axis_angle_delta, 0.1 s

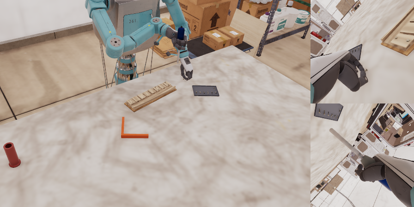R 534 15 311, 90 -43 -5, 43 90 -2, 0, tips 37 63 103, 19 34 73, 5 33 72. L 453 150 10, 0 0 -100, -100 0 0, 0, tips 18 -40 106, 19 -52 108, 7 -43 69. Base. Camera 1548 -922 1060, -61 47 -64, 57 82 6

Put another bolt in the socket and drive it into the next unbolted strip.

right position: -0.1 0.1 0.2; rotation: 0.51 0.86 0.01 0.3; thumb: -0.2 0.2 -0.1; index: 0.2 1.2 -1.8; middle: 0.0 1.1 -1.5
left position: 0.0 -0.1 0.5; rotation: -0.79 0.59 -0.17 3.0; thumb: 0.0 -0.1 -0.1; index: 0.0 0.2 -0.1; middle: 0.0 0.0 0.0
